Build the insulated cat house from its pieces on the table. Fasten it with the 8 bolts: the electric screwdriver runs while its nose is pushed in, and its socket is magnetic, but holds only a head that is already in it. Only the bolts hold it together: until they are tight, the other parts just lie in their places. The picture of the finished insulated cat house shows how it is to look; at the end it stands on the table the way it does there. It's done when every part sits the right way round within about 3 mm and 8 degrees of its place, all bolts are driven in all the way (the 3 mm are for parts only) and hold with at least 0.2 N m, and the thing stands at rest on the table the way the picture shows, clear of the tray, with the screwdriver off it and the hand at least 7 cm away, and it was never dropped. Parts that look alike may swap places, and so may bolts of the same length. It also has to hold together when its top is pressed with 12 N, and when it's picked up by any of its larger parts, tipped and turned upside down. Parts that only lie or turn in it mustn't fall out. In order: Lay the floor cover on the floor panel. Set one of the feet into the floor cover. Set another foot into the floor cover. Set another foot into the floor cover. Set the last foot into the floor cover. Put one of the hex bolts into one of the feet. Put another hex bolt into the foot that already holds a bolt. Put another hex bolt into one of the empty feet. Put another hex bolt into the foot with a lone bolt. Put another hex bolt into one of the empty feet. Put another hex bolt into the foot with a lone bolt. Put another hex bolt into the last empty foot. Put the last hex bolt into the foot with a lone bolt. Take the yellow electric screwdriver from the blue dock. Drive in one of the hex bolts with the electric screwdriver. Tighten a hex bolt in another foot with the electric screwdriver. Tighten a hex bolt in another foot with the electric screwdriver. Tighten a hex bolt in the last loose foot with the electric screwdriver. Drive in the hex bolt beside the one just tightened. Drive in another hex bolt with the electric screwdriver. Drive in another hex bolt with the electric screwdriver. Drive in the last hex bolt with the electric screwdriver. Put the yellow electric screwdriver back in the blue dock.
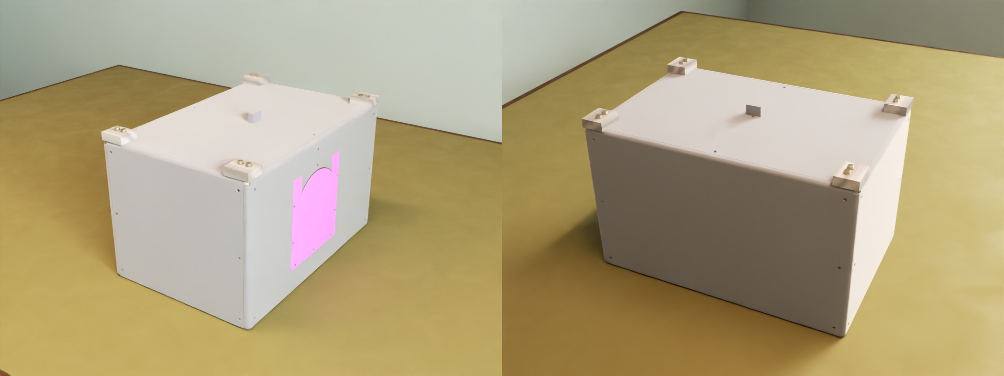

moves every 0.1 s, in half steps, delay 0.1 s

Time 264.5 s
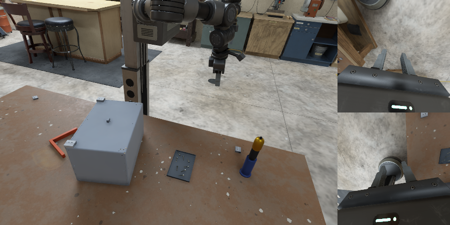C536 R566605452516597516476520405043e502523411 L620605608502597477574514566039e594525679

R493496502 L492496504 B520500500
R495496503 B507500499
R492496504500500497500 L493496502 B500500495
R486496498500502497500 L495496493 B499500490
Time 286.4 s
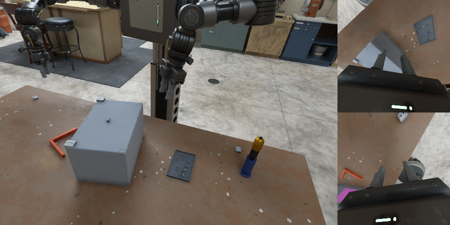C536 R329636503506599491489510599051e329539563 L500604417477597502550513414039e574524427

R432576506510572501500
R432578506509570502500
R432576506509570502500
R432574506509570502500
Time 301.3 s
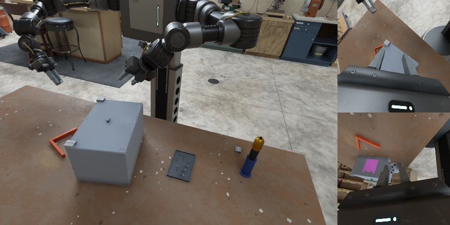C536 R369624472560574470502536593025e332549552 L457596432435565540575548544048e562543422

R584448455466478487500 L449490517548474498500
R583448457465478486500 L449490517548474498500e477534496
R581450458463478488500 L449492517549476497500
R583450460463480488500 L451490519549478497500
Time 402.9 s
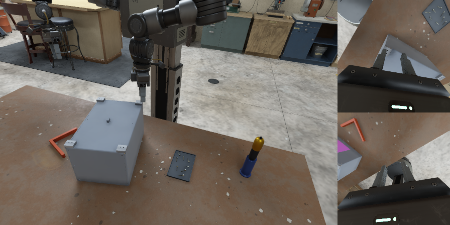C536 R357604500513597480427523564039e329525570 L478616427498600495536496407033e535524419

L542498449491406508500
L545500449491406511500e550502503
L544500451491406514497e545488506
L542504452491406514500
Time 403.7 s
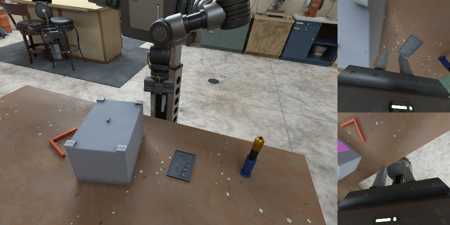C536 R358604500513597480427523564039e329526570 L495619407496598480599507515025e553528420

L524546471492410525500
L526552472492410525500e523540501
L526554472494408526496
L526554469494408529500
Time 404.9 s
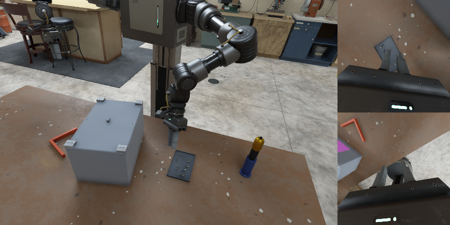C536 R357604500513597480427523564039e329526570 L511652388494591459440530574018e568556425

L523550472495420543495
L519544477496432539500
L515534482497446531500
L510524488498462522500e506516508
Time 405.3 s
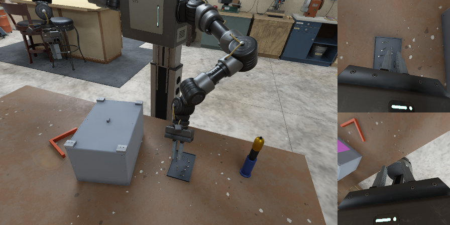C536 R358604500513597480427522564039e329526570 L515662383493588452405508530013e572564428

L506514492498476514500
hold
L500502500
hold
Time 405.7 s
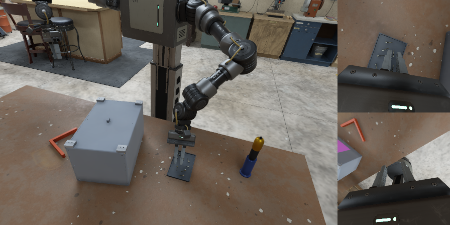C536 R357604500513597480427522564039e329525570 L517664382492587451401500515013e572565429

hold
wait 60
L500504500500498500500
L499508502500496500500
L499510502500496500500
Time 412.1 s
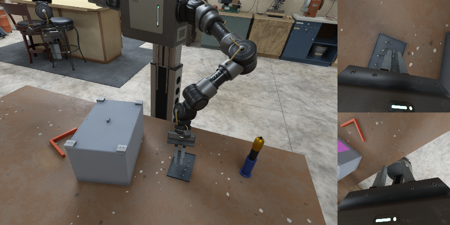C536 R358604500513597480427522564039e329525570 L517665382493587451401500515013e572566429

L500510500500496500500
L500510500500496500500
L499510502
L499510502500498500500
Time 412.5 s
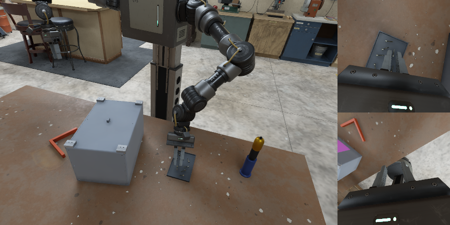C536 R358604500513597480427522564039e329525570 L516667382494587450401500512013e570568429

L500510500
L500510500
L500508500
L499506502
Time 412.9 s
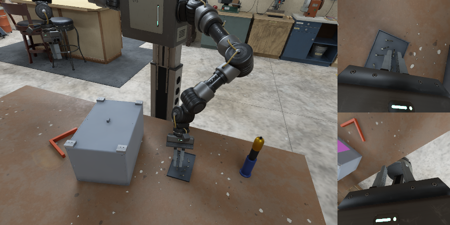C536 R358604500513597480427522564039e329525570 L516669382494587450401500511013e570569429

L499506502
L500506500
L500504500
L500504500
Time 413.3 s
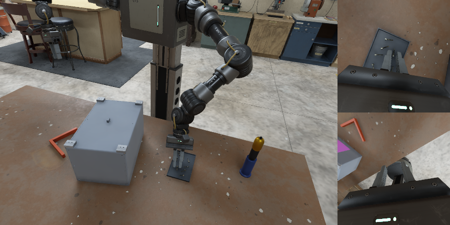C536 R358604500513597480427522564039e329525570 L516671382494587450401500511013e569570429

L500504500
L500500500
hold
hold
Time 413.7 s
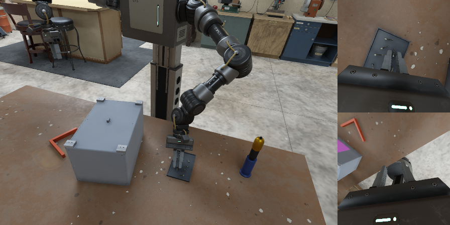C536 R358604500513597480427523564039e329525570 L516671382494587450401500511013e569570429

hold
hold
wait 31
L500500500500500500487
hold
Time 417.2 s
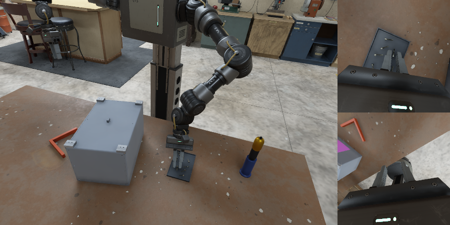C536 R358604500513597480427522564039e329525570 L516671382494587450401500511013e569570429

hold
hold
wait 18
L500494500
L500488500
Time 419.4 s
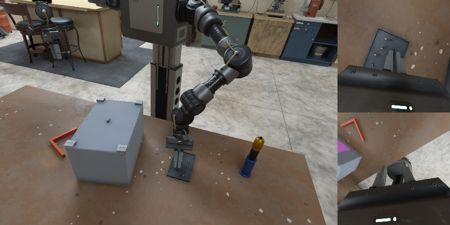C536 R358604500513597480427522564039e329525570 L516671382494587450401500511006e569570429

L498470499498506496500
L496454499495516491500
L490432497493528481500
L485416496492542472500
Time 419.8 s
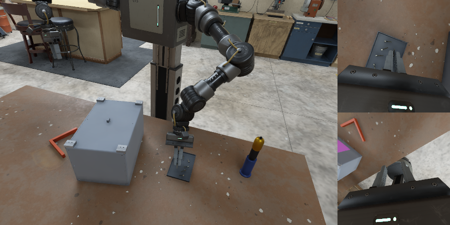C536 R358604500513597480427522564039e329525570 L516664382494586449402505519006e571565428

L480402493489554463500e491440482
L477396494486564454500
L474392491484566450500
L475392492485568449500e474436481
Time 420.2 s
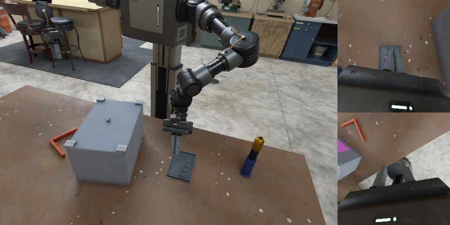C536 R357604500513597480427522564039e329525570 L511643381496582443422533553006e569553425

L474390491485568446500
L476394491486566444500
L471394488486564442500
L468402489486562442500e448426488
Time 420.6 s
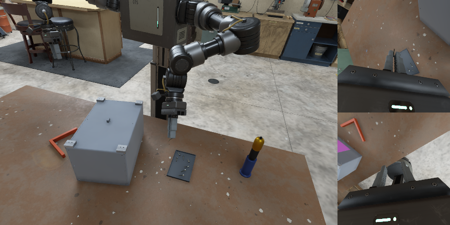C536 R357604500513597480427522564039e330526570 L506621379497577437472560575006e563540422

L455416486486562442500e431418486
L440432481487562440500e415422489
L424456479487560437500e391436493
L411474473488558436500
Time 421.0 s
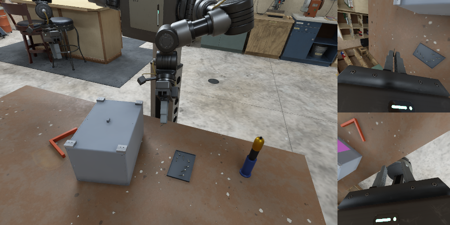C536 R358604500513597480427522564039e329526570 L496605376499572430533566568006e546525420

L399492468488556436500
L396508468488556436500
L402528471488556436500
L411540473490554437500
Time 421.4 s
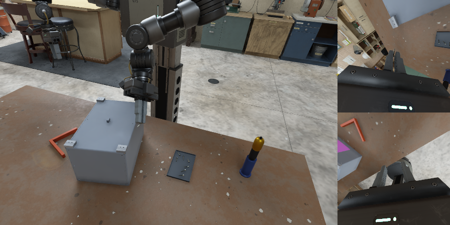C536 R357604500513597480427522564039e329526570 L475604369502566425582543539006e521524420

L424548476492546441500e409546513
L437548482493538450500e431558511
L456542487495528462500
L475532492495520475500e475540505
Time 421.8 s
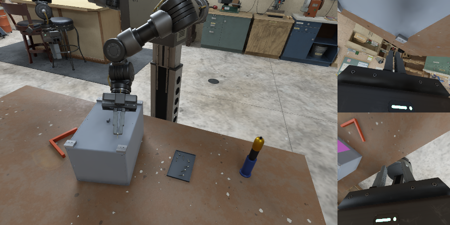C536 R357604500513597480427522564039e329525570 L460614365504560420599506509006e505534423

L487516497497512487500
hold
L500500500500500500500
hold
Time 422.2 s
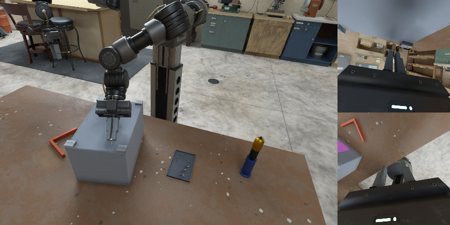C536 R358604500513597480427522564039e329526570 L458617364503559419600498502006e504537423

hold
hold
hold
hold
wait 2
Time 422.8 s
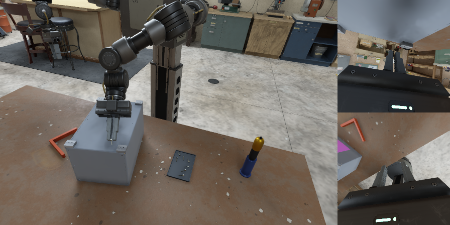C536 R357604500513597480427522564039e329526570 L458617364503559419600498503006e504537423

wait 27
L503500500
L506500499499500502500
L508500499500500503500
L510502501502500504500
L513502500501500506500
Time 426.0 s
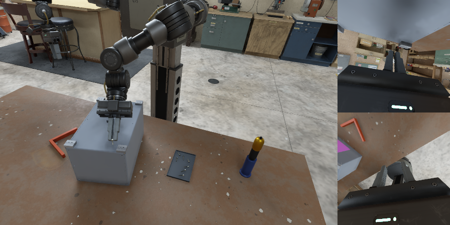C536 R357604500513597480427523564039e329526570 L459617364502559419600500503006e506537422

L513502500
L513502500499500504500
L510502501499500504500
L510502501499500504500
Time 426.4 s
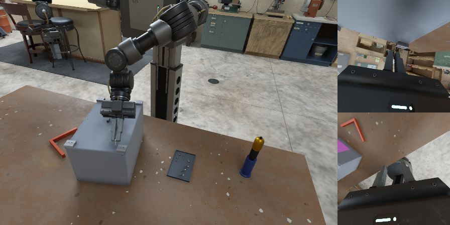C536 R357604500513597480427523564039e329526570 L462618364500559419600503503006e509537421

L510502501500500503500
L511502499500500503500
L511504499500500503500
L509506502500500503500
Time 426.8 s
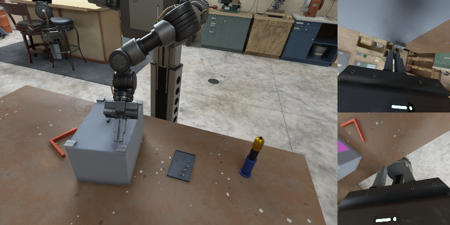C536 R357604500513597480427522564039e329526570 L464618364499558419600505503006e512537421

L506506502
L503504500
L500504500
Le511512496
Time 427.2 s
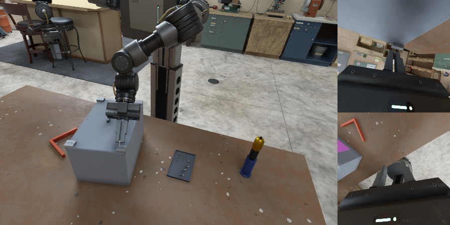C536 R357604500513597480427522564039e329526570 L464619364499559419600506503006e513537420

Re500498500 L500502500
L501504498
hold
R500500500 L500500500
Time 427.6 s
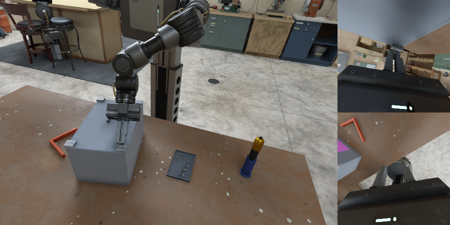C536 R358604500513597480427522564039e329525570 L464620364499559419600506503006e515540420

hold
hold
R500500500
hold
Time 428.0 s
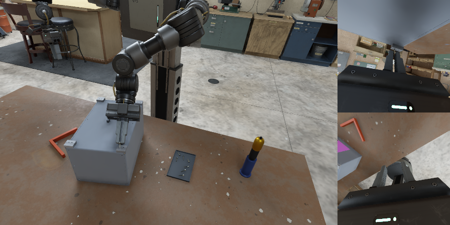C536 R358605500513597480427522564039e329526570 L465620364499559419600506503006e515540420

hold
hold
hold
hold
hold
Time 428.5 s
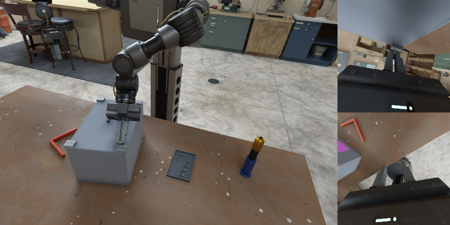C536 R357605500513597480427522564039e329526570 L465620364499559419600506503006e515540420

hold
hold
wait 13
L498500499
L497502500
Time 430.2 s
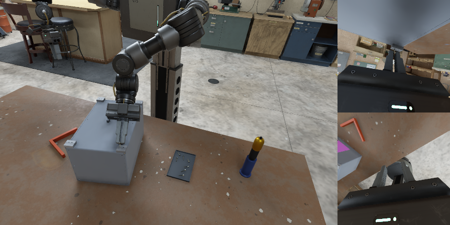C536 R357605500513597480427522564039e329526570 L464620364499559419600506503006e515540420

L499504502
L500506500
L500500500
hold
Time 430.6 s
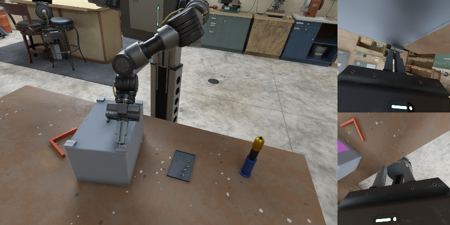C536 R357605500513597480427523564039e329526570 L464620364499558419600506503006e515540420

hold
hold
hold
hold
hold
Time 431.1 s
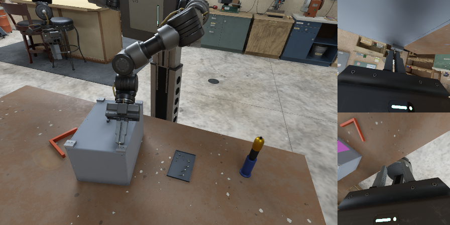C536 R357605500513597480427522564039e329526570 L464620364499559419600506503006e515540420

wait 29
L500498500
L500496500
hold
L503498500
L503500500
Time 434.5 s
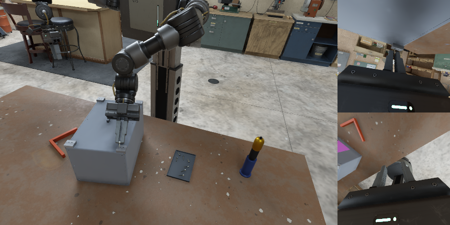C536 R357605500513597480427522564039e329526570 L464620364499559419600506503006e515540420

L500502500
L500504500
L500504500
L500504500
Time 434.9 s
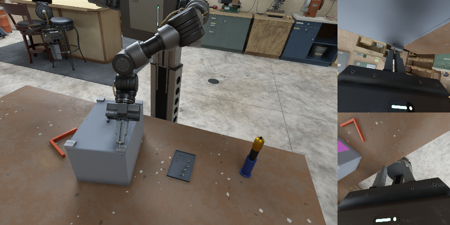C536 R357605500513597480427522564039e329526570 L464620364499559419600506503006e515540420

hold
L500506500
L500500500
hold
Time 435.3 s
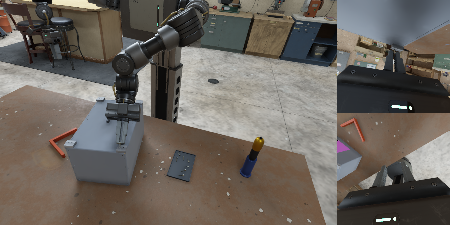C536 R357605500513597480427523564039e329526570 L464620364499558419600506503006e515540420

hold
hold
hold
hold
hold
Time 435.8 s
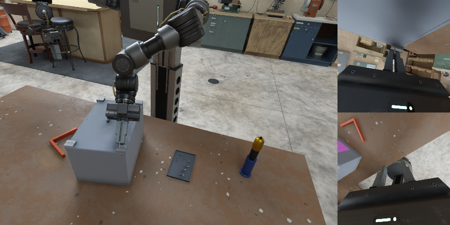C536 R357605500513597480427522564039e329526570 L464620364499559419600506503006e515540420

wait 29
L503498500
L503496500
hold
L501500498
hold
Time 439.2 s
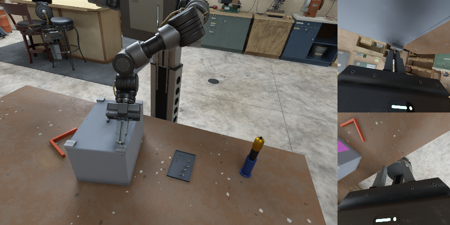C536 R357605500513597480427522564039e329526570 L465620364499559419600506503006e515540420

L500504500
hold
L500504500
hold
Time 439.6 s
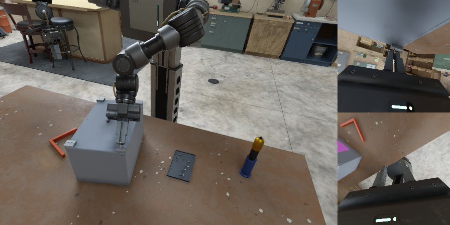C536 R357605500513597480427522564039e329526570 L465620364499558419600506503006e515540420

L500506500
L500500500
hold
hold
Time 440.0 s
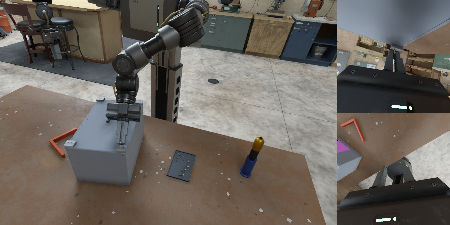C536 R357605500513597480427522564039e329526570 L465620364499559419600506503006e515540420

hold
hold
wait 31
L501496498
L500496500
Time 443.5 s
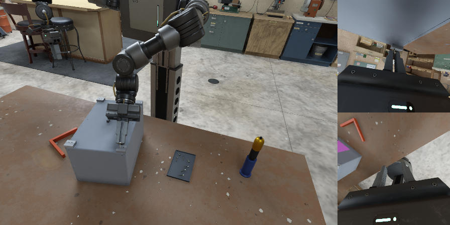C536 R357605500513597480427522564039e329526570 L465620364499559419600506503006e515540420

L497498500
L496500502
L499502502
hold
